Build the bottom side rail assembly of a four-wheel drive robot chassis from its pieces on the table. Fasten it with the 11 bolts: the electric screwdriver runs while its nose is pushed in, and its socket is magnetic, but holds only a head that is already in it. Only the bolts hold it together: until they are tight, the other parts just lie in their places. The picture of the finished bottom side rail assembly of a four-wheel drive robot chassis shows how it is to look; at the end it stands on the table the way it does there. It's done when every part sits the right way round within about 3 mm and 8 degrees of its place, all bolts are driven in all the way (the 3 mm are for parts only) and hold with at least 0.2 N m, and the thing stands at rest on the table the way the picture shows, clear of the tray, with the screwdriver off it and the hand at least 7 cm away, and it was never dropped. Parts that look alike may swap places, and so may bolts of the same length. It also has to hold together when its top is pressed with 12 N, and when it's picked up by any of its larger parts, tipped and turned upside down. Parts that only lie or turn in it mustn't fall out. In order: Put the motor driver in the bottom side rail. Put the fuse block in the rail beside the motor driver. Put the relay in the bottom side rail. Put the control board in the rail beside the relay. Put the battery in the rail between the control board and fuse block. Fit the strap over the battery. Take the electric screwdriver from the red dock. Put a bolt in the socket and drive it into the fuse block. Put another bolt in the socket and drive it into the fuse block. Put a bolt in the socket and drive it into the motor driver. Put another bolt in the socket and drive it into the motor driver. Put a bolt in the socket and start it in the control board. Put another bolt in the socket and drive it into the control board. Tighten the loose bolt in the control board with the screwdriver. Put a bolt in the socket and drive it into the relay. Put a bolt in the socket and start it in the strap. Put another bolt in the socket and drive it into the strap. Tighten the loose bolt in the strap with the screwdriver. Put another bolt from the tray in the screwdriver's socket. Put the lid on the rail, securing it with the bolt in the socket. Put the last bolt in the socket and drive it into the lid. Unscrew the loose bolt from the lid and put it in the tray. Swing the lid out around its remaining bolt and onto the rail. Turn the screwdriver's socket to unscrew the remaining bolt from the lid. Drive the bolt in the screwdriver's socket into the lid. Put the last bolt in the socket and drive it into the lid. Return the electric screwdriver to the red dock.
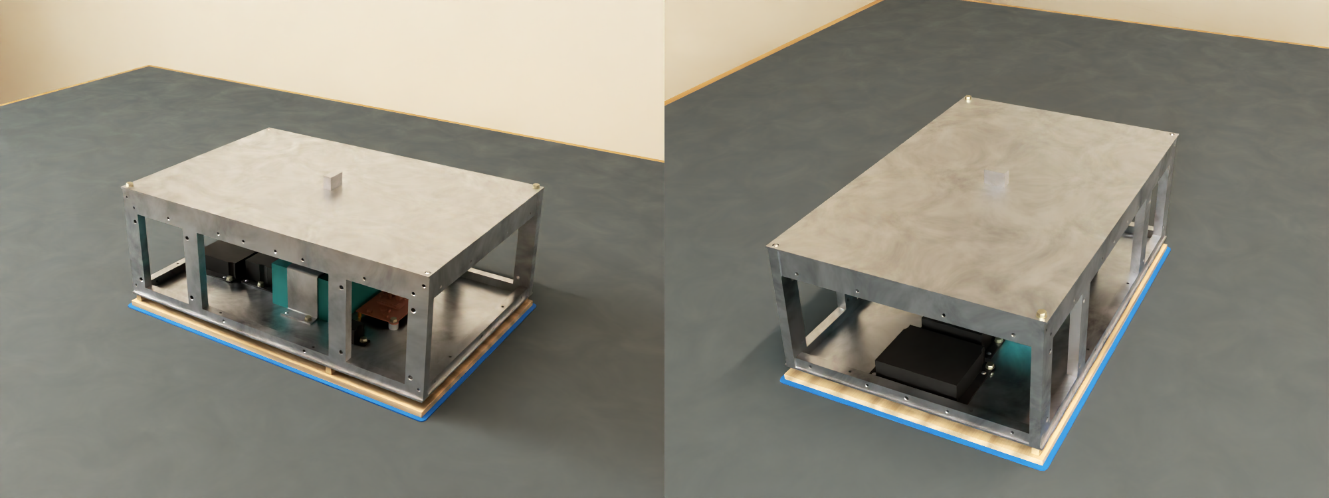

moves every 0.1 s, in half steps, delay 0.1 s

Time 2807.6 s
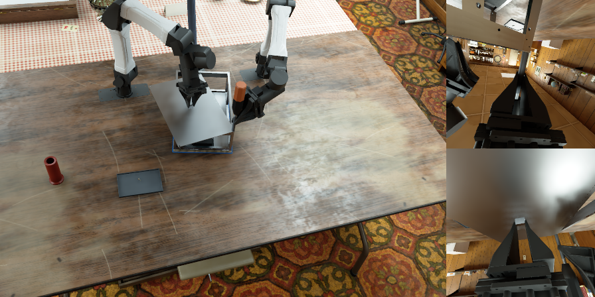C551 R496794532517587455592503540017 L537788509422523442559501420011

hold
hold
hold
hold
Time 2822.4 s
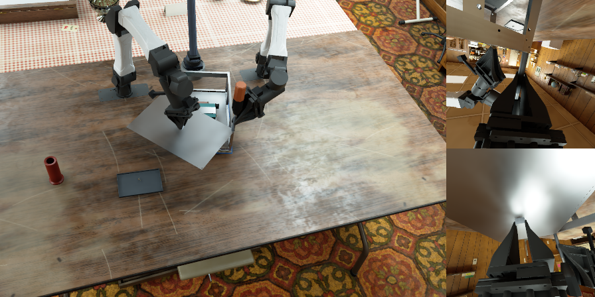C551 R490794506542587473552501585017 L537788509422524443559501420011

R512482450486488497500
R512482450485490495500
R511484452485490495500
R511484452485488495500
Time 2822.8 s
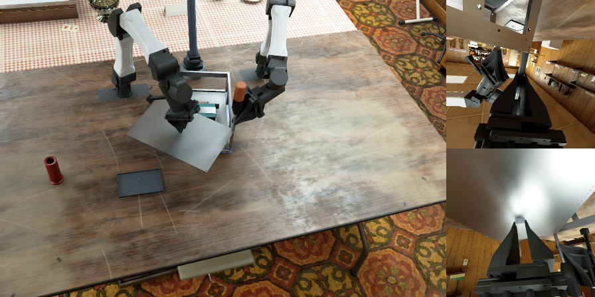C551 R490794502544587477544501590017 L537788509422524443559501420011

R513484453485488495500
R514484451485488495500
R514484451487488495500
R514482451487488495500
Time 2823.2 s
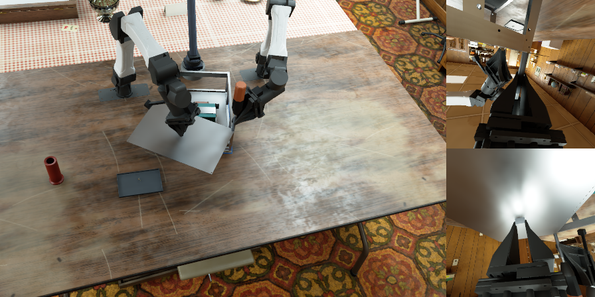C551 R491794498546587480537502593017 L537788509422524443559501420011

R514482451485488495500
R513484453485490495500
R513484453485488495500
R513484453487488495500
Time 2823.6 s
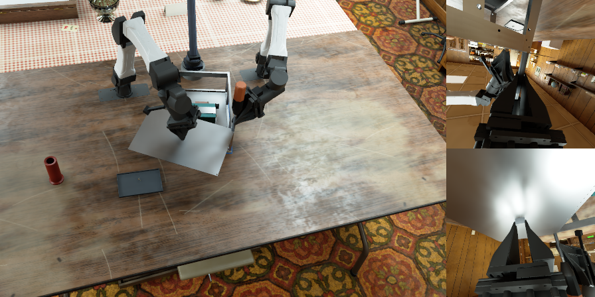C551 R492794494548586484528502596017 L537788509422524443559501420011

R515484452486488497500
R514484454486488497500
R514484454487488495500
R514484454485488495500
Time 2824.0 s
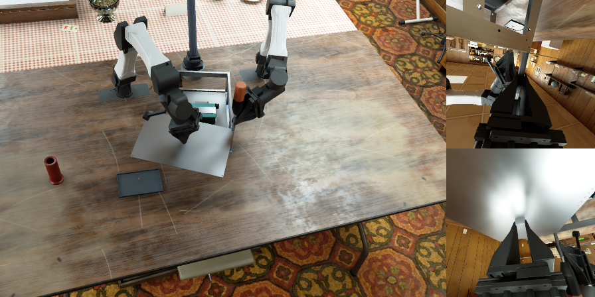C551 R494794491549586489520502598017 L537788509422524442559501420011

R513484457485492495500
hold
R506486474488500496500
R501488485492502498500
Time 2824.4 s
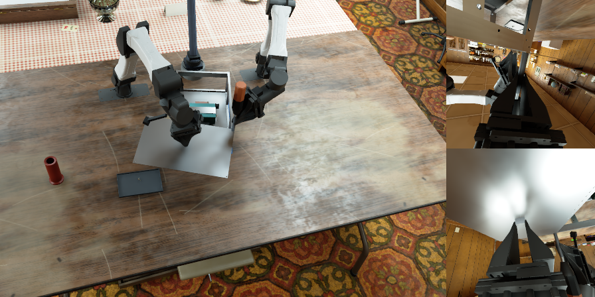C551 R495794488550586492513502599017 L537788509422524442559501420011

R500490487494502499500
hold
R500490487
hold
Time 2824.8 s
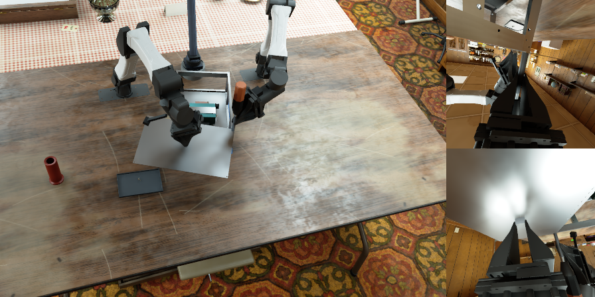C551 R495794488550586492513502599017 L537788509422524442559501420011

hold
hold
hold
hold
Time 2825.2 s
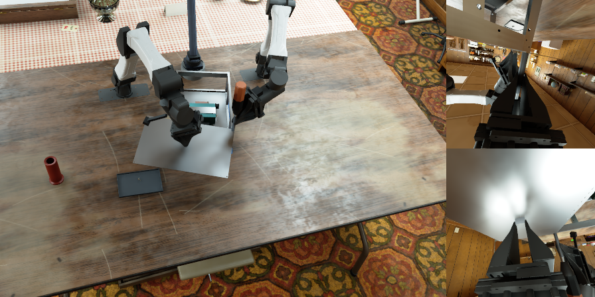C551 R495794488550586492513502599017 L537788509422524442559501420011

hold
hold
hold
hold
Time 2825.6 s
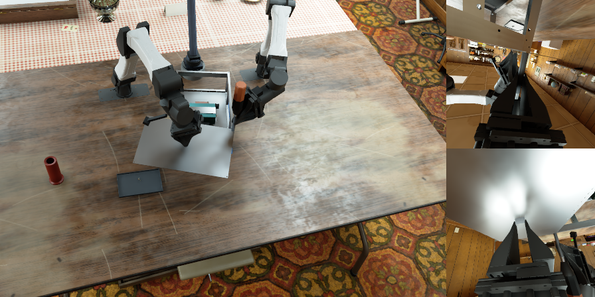C551 R495794488550586492513502599017 L537788509422524442559501420011

hold
hold
hold
hold
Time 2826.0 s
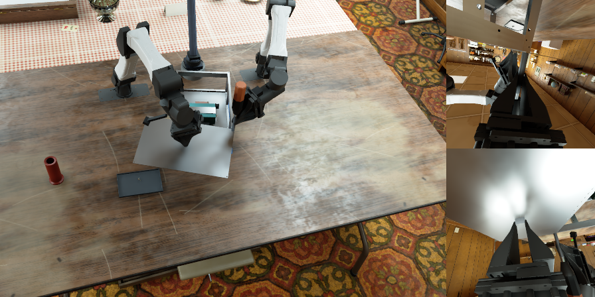C551 R495794488550586492513502599017 L537788509422524442559501420011

hold
hold
hold
hold
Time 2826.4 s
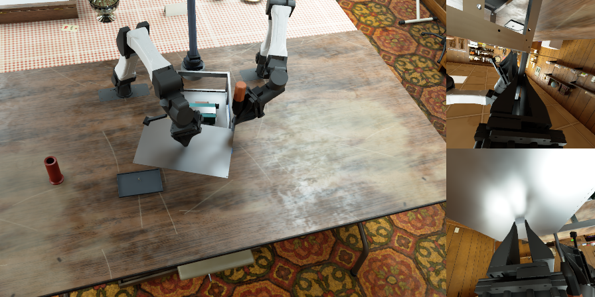C551 R495794488550586492513502599017 L537788509422524442559501420011

hold
hold
hold
hold
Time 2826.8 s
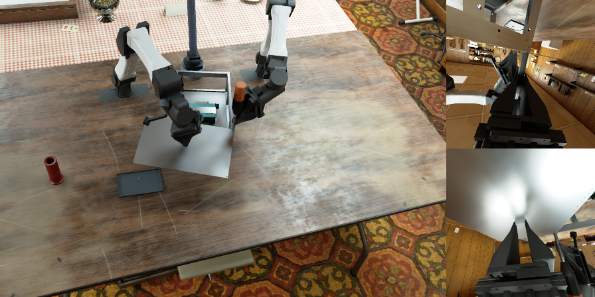C551 R495794488550586492513502599017 L537788509422524442559501420011

hold
hold
hold
L500496496497498501490
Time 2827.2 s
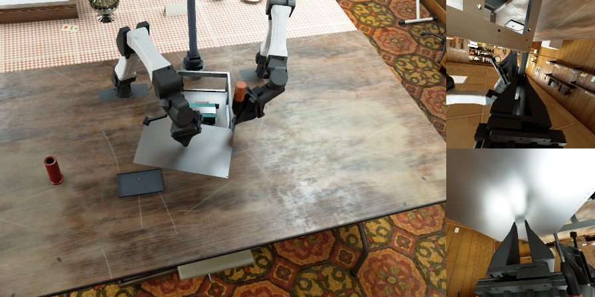C551 R495794488550586492513502599017 L537788509422524442559501420011

hold
hold
hold
hold
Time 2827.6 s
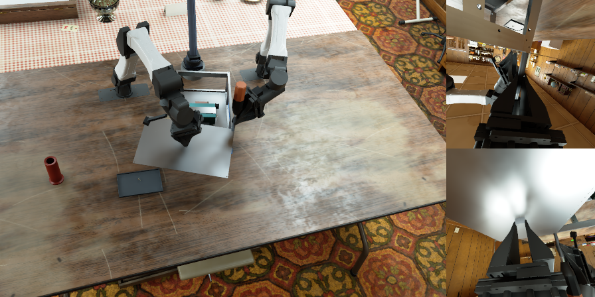C551 R495794488550586492513502599017 L537788509422524442560501420011

hold
hold
hold
hold
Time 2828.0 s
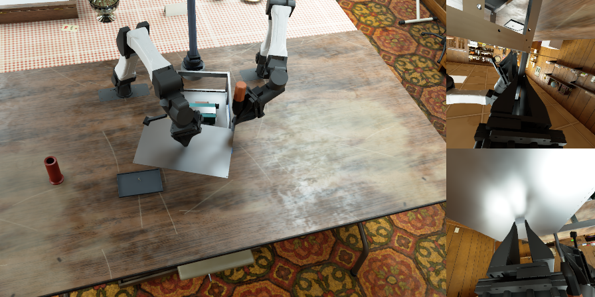C551 R495794488550586492513502599017 L537788509422524442560501420011

hold
hold
hold
L500496496497496501500
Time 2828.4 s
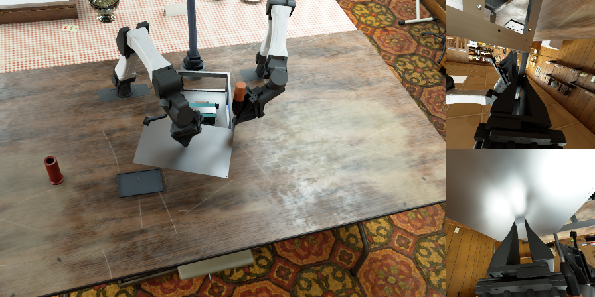C551 R495794488550586492513502599017 L537788509422524442560501420011

L502494496497490501500
L502494496497484501500
L502494496497482501500
L502494496497482501500
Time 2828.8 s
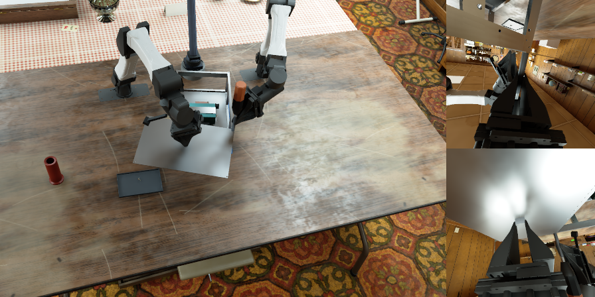C551 R495794488550586492513502599017 L537788510424524439563501422011

L500494496499482502500
L500496496499482502500
L502496496499482502500
L501496498497482501500
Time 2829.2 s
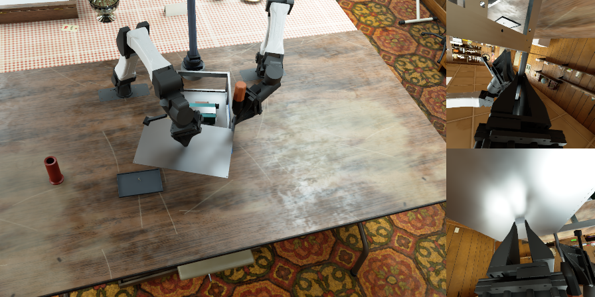C551 R495794488550586492513502599017 L537788510431524431571501430010

L499496497497482501500
L499496497499486502500
hold
hold
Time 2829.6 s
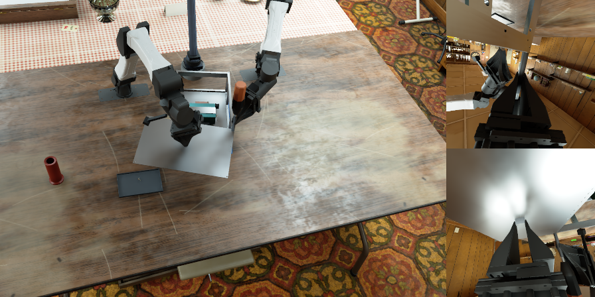C551 R495794488550586492513502599017 L537788510439524424578501437010

hold
hold
hold
hold
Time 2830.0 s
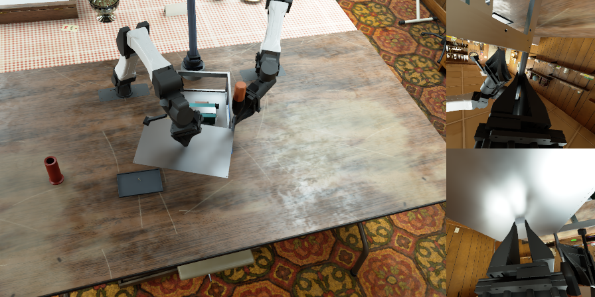C551 R495794488550586492513502599017 L537788510440524424578501438010

hold
hold
hold
hold
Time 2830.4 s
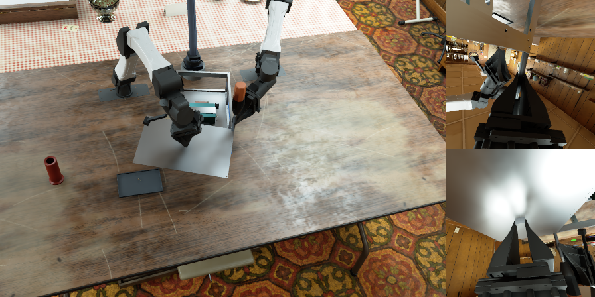C551 R495794488550586492513502599017 L537788510440524424578501438010

hold
hold
hold
hold
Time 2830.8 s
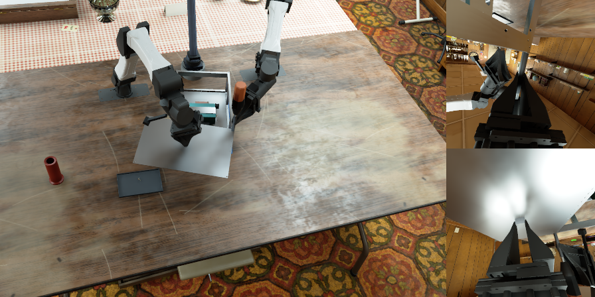C551 R495794488550586492513502599017 L537788510440524424579501438010

R500490487
hold
hold
hold
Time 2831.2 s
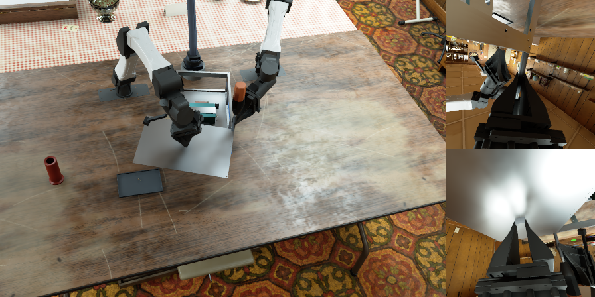C551 R495794488550586492513502599017 L537788510440524424579501438010

hold
hold
hold
hold
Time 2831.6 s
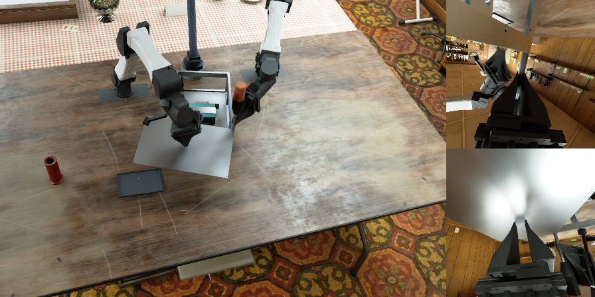C551 R495794488550586492513502599017 L537788510440524424579501438010

hold
hold
hold
hold
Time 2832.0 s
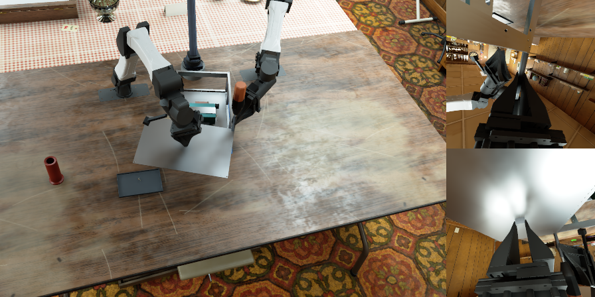C551 R495794488550586492513502599017 L537788510440524424579501438010

hold
hold
hold
hold
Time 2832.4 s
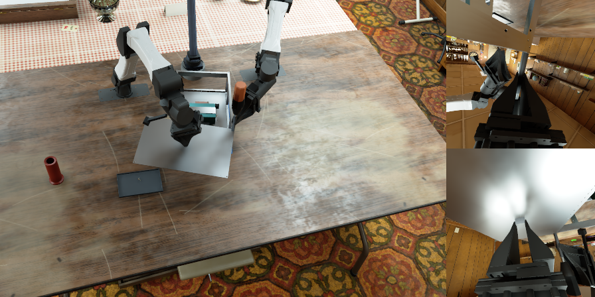C551 R495794488550586492513502599017 L537788510440524424579501438010

hold
hold
hold
hold
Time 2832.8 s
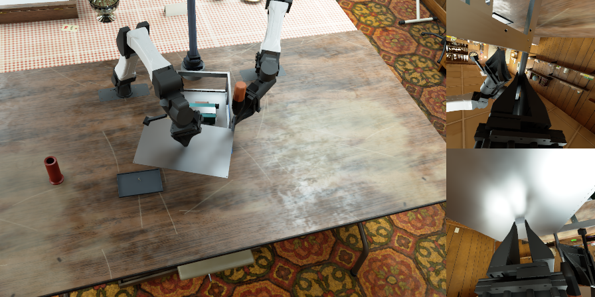C551 R495794488550586492513502599017 L537788510440524424579501438010

hold
hold
hold
hold
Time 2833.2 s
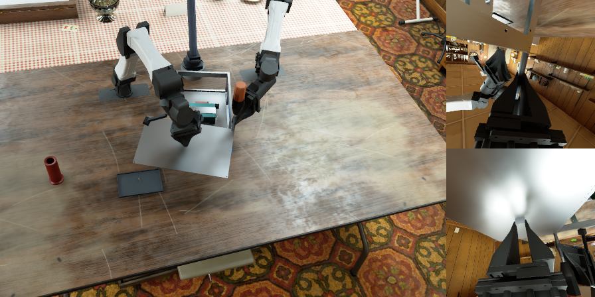C551 R495794488550586492513502599017 L537788510440524424579501438010

hold
hold
hold
hold
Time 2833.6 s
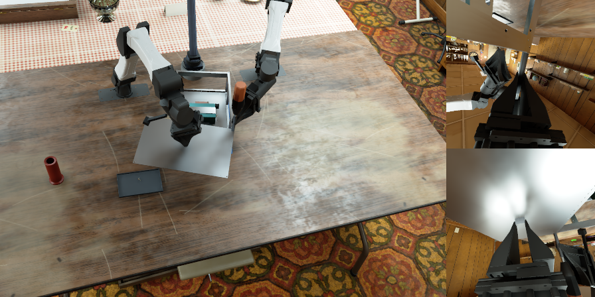C551 R495794488550586492513502599017 L537788510440524424579501438010

hold
hold
hold
hold
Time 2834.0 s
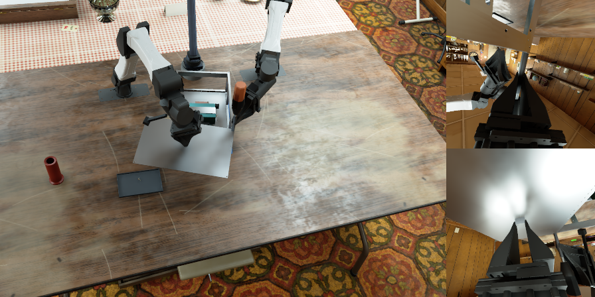C551 R495794488550586492513502599017 L537788510440524424579501438010

hold
hold
hold
hold
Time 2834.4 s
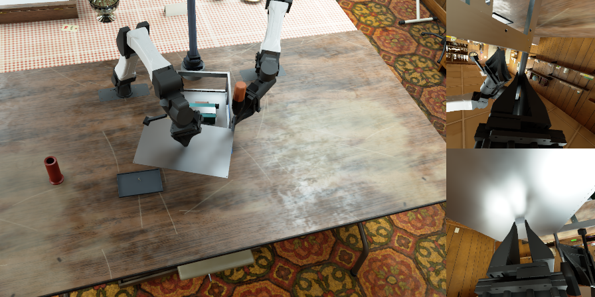C551 R495794488550586492513502599017 L537788510440524424579501438010

hold
hold
L499496497497500501509
hold
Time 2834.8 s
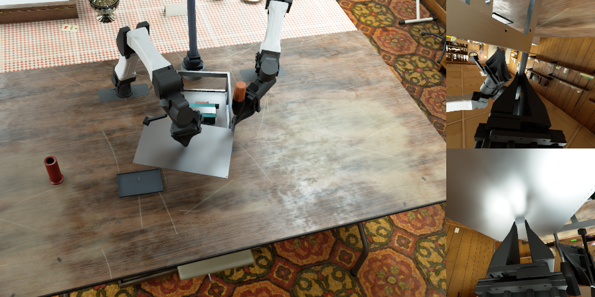C551 R495794488550586492513502599017 L537788510440524424579501438010

hold
hold
hold
hold
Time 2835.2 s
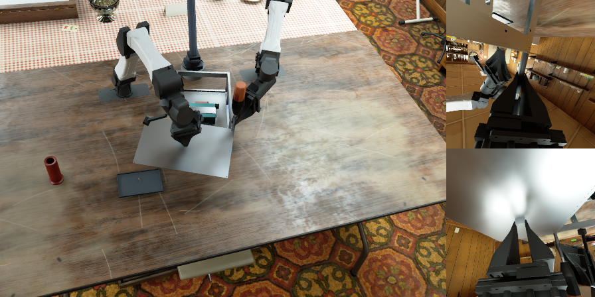C551 R495794488550586492513502599017 L537788510440524424579501438011

hold
hold
hold
hold
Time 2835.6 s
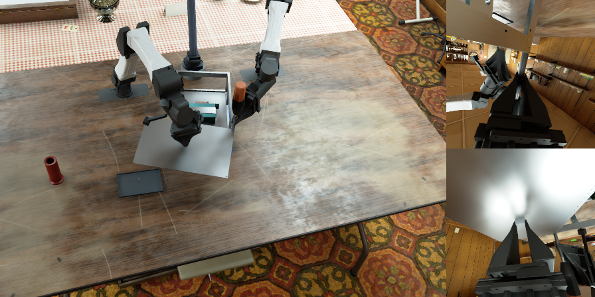C551 R495794488550586492513502599017 L537788510440524424579501438011

hold
L499496497498502499500
L499496497498506499500
L498496499498512499500
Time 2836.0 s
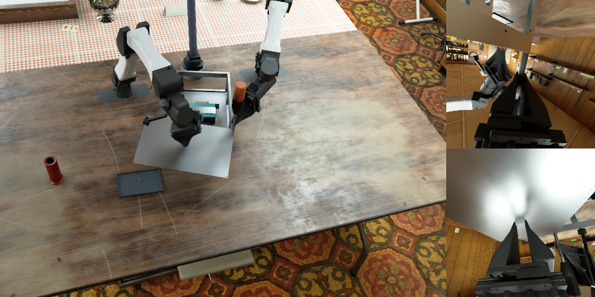C551 R495794488550586492513502599017 L537788510440524424578501438011

L496498498498516499500
L496498498498518499500
L499498497497516501500
L499498497497516501500
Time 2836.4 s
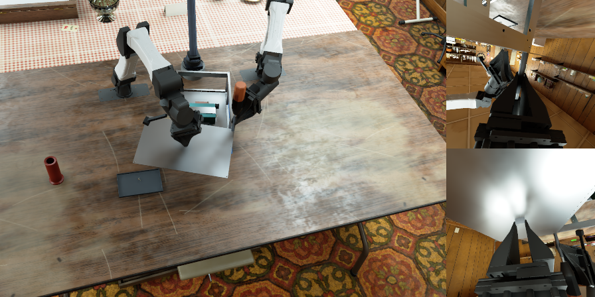C551 R495794488550586492513502599017 L537788510434524429574501432011

L499498497498516499500
L499498497498516499500
L499498497498516499500
L499496497498514499500
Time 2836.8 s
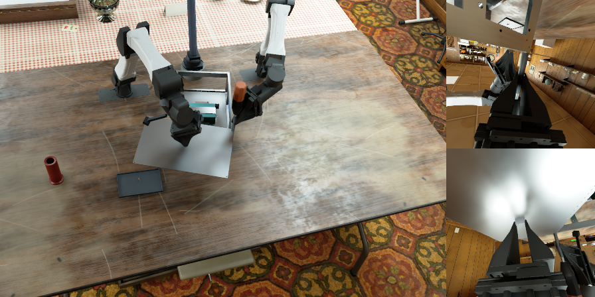C551 R495794488550586492513502599017 L537788509427524436566501425011

hold
hold
hold
hold
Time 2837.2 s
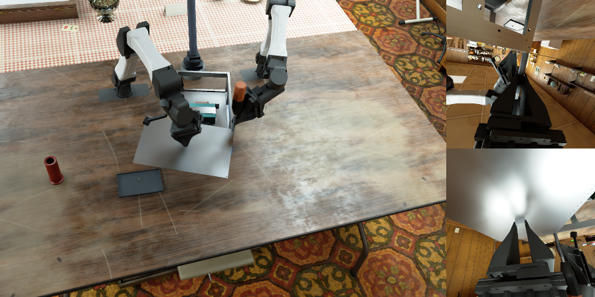C551 R495794488550586492513502599017 L537788509422524442560501420011

hold
hold
hold
R499492488494502499500
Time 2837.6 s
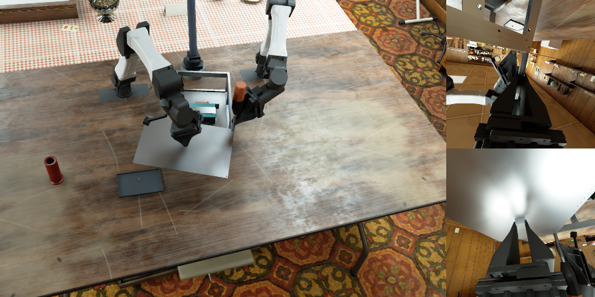C551 R495794488550586492513502599017 L537788509422524442560501420011

R494494490496502503500
R491498491
hold
R493496492496504503515
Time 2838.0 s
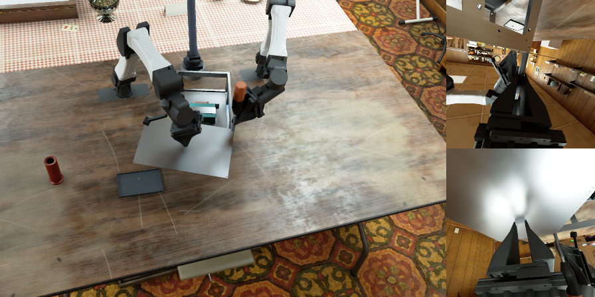C551 R495794488549587492513501599017 L537788509422524442560501420011

hold
R493496492
hold
hold
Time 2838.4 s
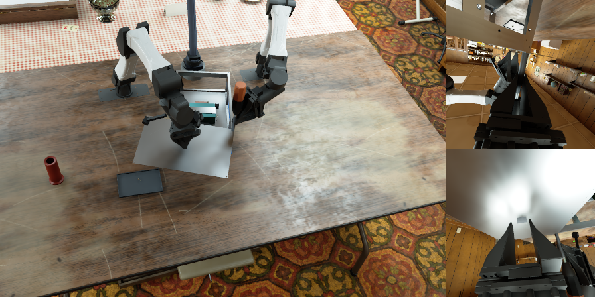C551 R494794487549587491514503599032 L537788509422524442560501420011

hold
hold
hold
hold
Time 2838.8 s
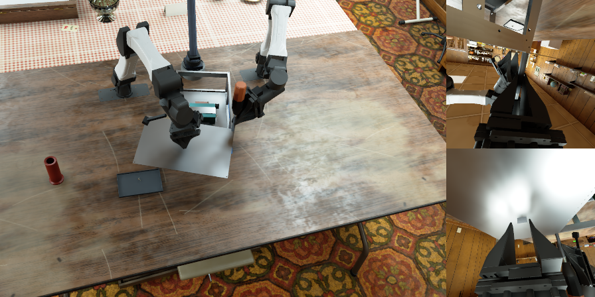C551 R494793487549587491514503599032 L537788509422524442560501420011

hold
hold
hold
hold
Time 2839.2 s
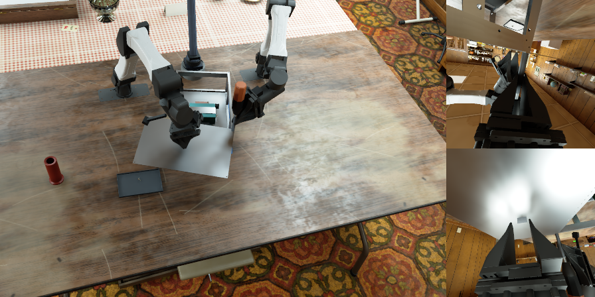C551 R494793487549587491514503599032 L537788509422524442560501420011

hold
hold
hold
hold
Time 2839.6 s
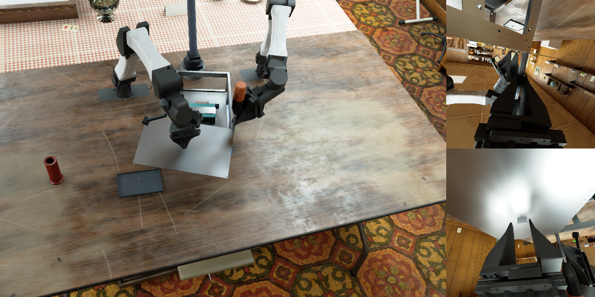C551 R494793487548587491514503599032 L537788509422524442560501420011

hold
hold
hold
hold
